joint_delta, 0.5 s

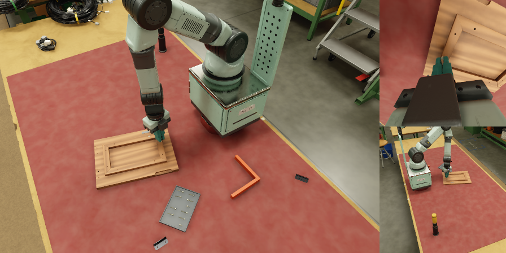R joints -8 47 -8 138 -62 -9 -39, 300 -16 814, -1 5 -100, 97 24 1, 6. Camera 551 655 1690, -33 -57 -76, -86 51 -1

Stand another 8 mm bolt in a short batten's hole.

R529505493496479497488494
